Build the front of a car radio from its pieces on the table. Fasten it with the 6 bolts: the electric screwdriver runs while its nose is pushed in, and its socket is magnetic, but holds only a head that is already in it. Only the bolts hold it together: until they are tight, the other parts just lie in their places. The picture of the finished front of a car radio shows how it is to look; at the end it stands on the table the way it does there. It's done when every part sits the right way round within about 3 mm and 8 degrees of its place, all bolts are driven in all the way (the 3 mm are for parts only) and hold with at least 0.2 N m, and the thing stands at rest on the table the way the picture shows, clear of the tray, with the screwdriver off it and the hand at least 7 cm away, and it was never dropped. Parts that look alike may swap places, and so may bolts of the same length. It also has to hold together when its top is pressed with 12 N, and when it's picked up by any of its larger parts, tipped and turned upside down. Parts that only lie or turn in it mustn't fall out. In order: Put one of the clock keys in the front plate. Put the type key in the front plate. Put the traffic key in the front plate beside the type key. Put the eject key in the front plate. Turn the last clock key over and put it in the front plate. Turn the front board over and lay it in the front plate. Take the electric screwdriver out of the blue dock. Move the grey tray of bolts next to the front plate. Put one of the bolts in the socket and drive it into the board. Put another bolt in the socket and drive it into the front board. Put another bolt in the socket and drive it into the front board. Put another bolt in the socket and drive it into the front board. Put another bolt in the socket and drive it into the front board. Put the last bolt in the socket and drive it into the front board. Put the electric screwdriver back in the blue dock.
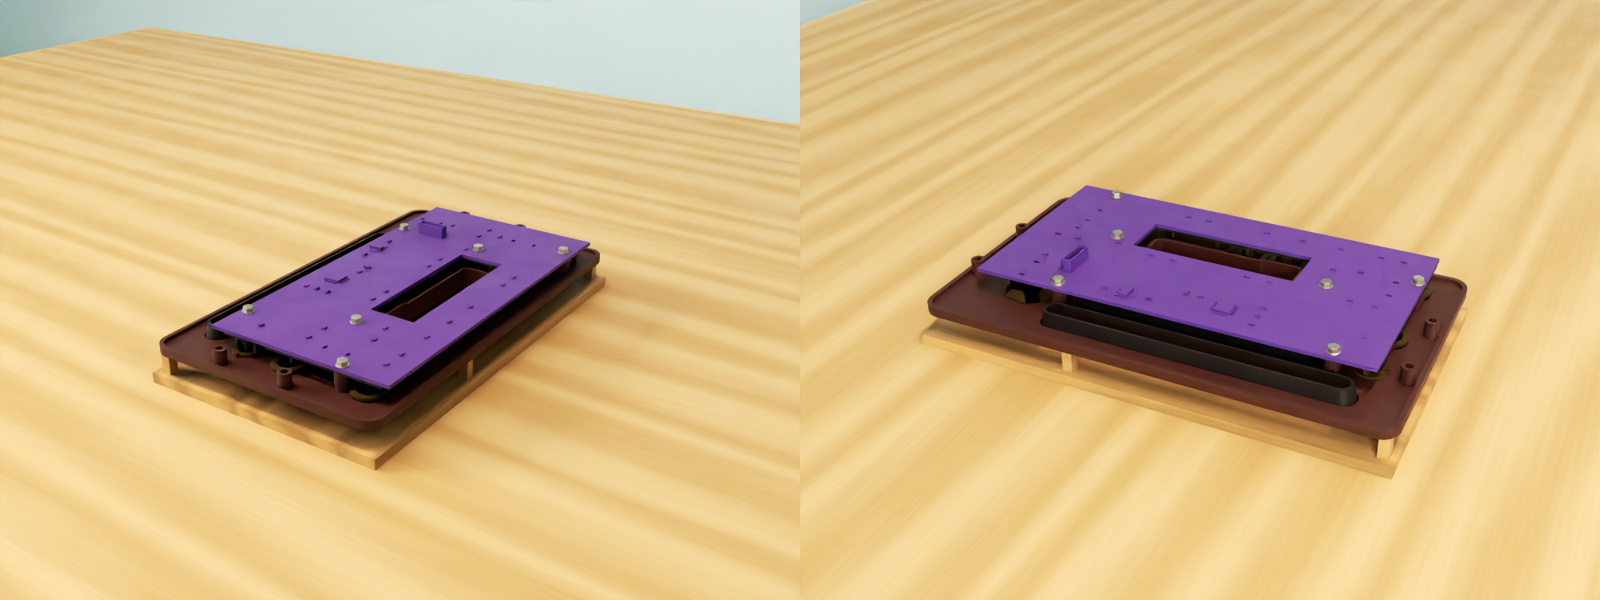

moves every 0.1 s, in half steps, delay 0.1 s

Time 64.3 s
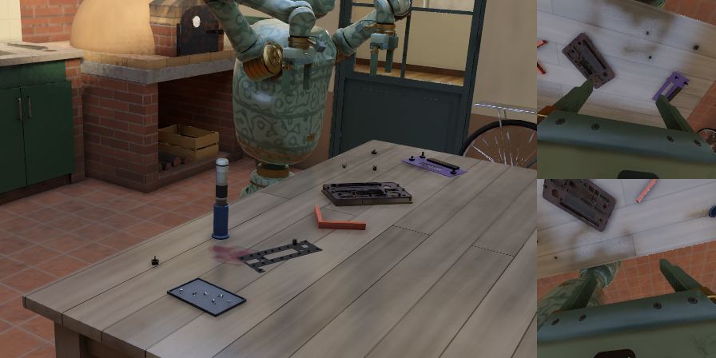C518 R522588748500600499445500417110e454515765 L593580799500600500554500584110e615528868

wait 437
R500500498
R503500493497498497500
R505500487494496493500e492506500
R508500480492492490500 L498498502
R511498473491490486500e485514497 L498498502
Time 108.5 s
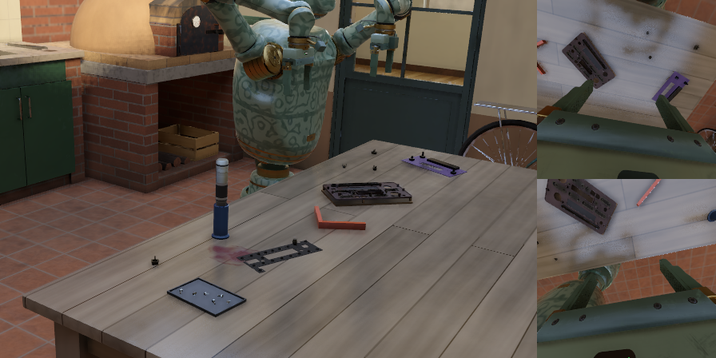C518 R522588746503600497446499416110e453516765 L593580799500600500554500584110e615528868

R513498466488488484500
R518498459484486481500e478520494
R521496455481484478500e477522497
R524492450476480476500e474528493
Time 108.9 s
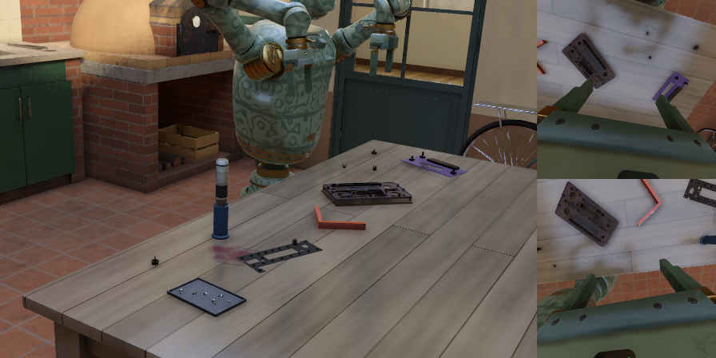C518 R526588737518598488456497410110e448521763 L593580799500600500554500584110e615528868

R527488445472476475500e474532491
R530486442467474472500e471536490
R532480442463472471500e471540488
R536474441459468472500e472544486
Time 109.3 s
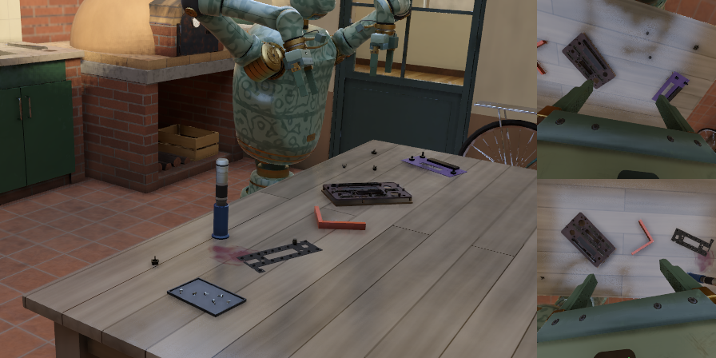C518 R533586725541588474472485405110e442529760 L593580799500600500554500584110e615528868

R539468444455464473500e474548485
R542464450449462472500e476552483
R544458458443460473500e479554480
R546452467439458472500
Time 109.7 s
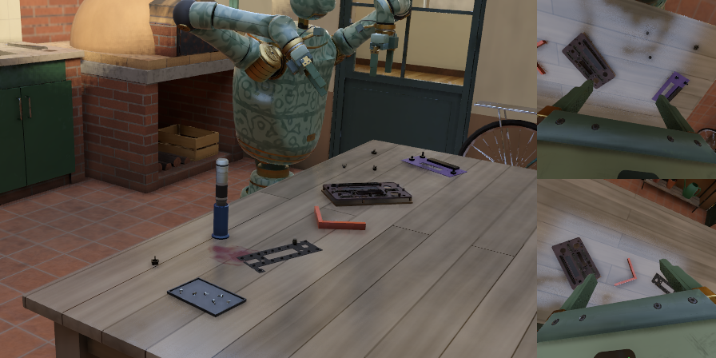C518 R541580714563568463490460409110e438538757 L593580799500600500554500584110e615528868

R549446479435458473500e489558476
R551444491431458474500
R553442507427458475500
R550444522427460475500
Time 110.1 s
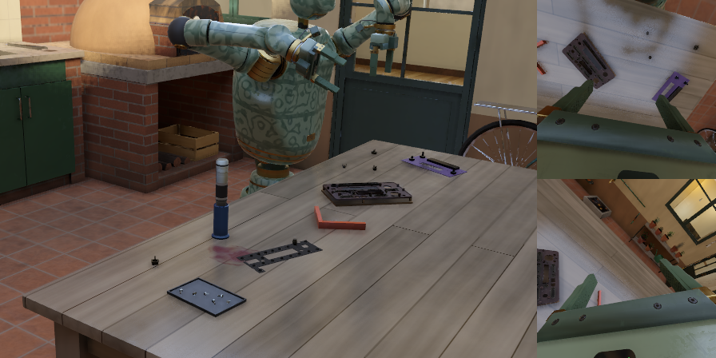C518 R553567710589530464504418443110e436553749 L593580799500600500554500584110e615528868

R547448537427460475500
R546452551427458475500
R545462564427458475500
R541474575427456477500
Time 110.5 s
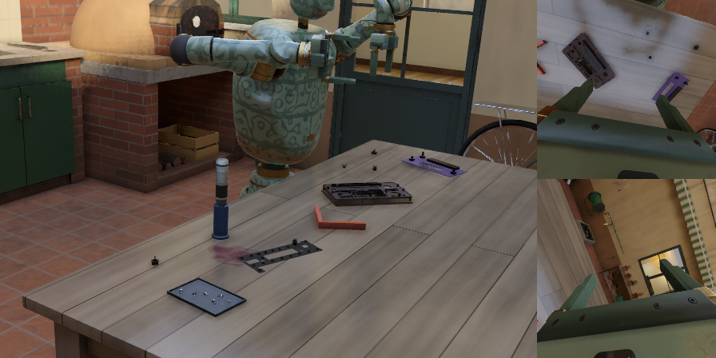C518 R563558717599500483498401489110e439562743 L592580799500600500554500584110e615528868

R535488585430456480500e537536461
R531506594431456482500
R526520599429454485500e545528462
R521538598432452488500
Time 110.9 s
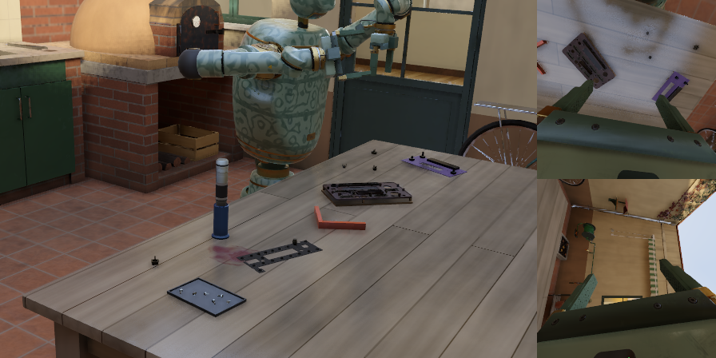C518 R571555736597485521478411539110e447570735 L592580799500600500554500584110e615528868

R515554595431452493500
R507568589431452494500
R499580578432452498500
R495590562433454500500e552500474
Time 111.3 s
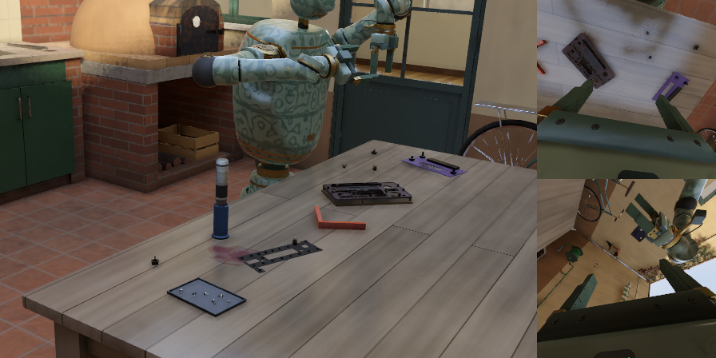C518 R574567756581500559452442566110e458573728 L593580799500600500554500584110e615528868

R492594547433454504500
R486596532434456508500e553486478
R484598512435458510500
R482590494437462512500e546480486
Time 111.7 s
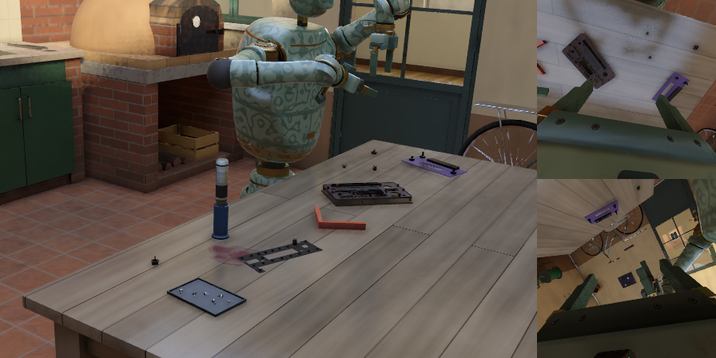C518 R572588767556536575428476565110e469573723 L592580799500600500554500584110e615528868

R482586481439466513500
R481574469442468515500e543476491
R482566457444472516500 Le500508500
R485554450446476516500e538472494
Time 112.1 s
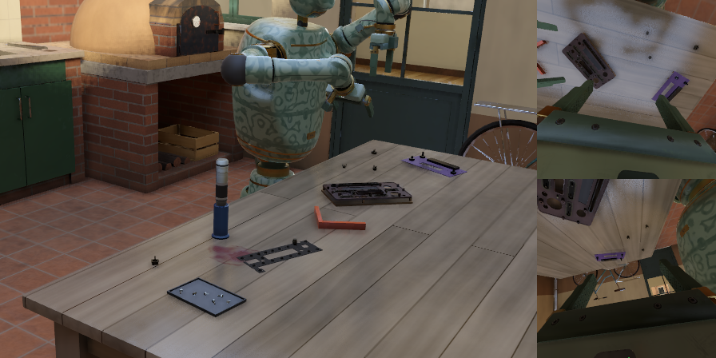C518 R568608762529576559412498547110e481568720 L592579799500600500554500584110e615528868

R486540446452478515500
R486526446454482514500
R487522448458486515500
R491516449464488514500
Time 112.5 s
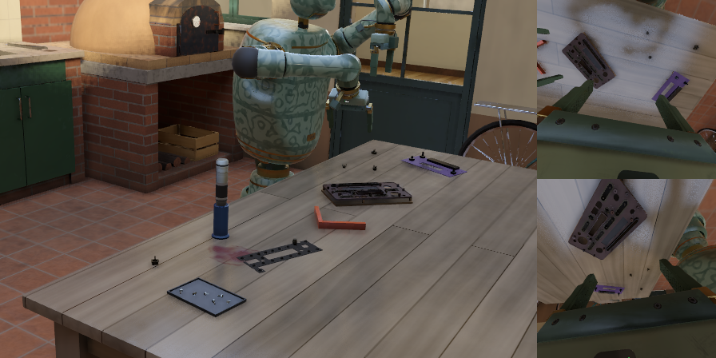C518 R565617750513594531406502533110e487562720 L592579799500600500554500584110e615528868

R494510452468490511500
R495504458472492510500
R495498466475494509500
R496498472481496506500
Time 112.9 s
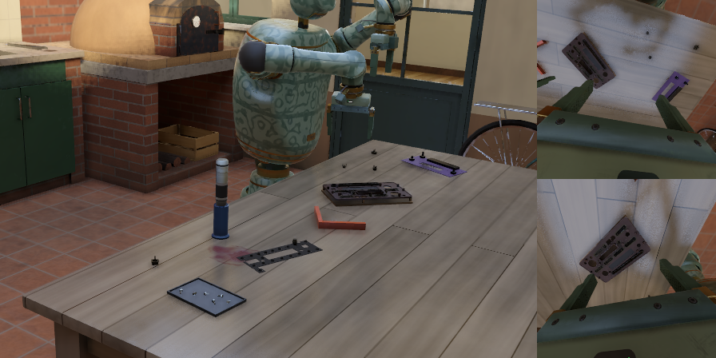C518 R563619740503600509403501525110e491559720 L593580799500600500554500584110e615528868

R498498480487496505500
R497498486490498502500
hold
hold
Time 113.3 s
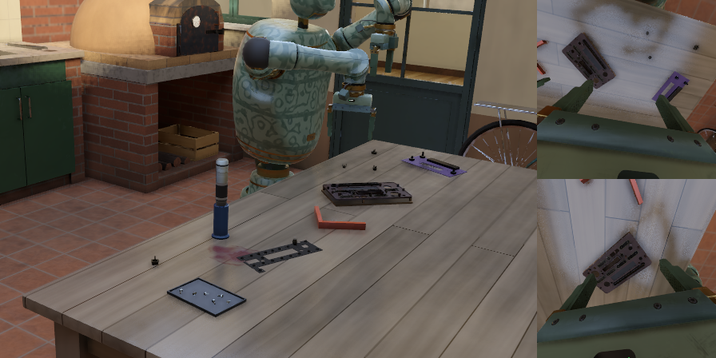C518 R563619735500600499403501523110e492557720 L593580799500600500554500584110e615528868

hold
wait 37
B499499502
B495493512
B490484526
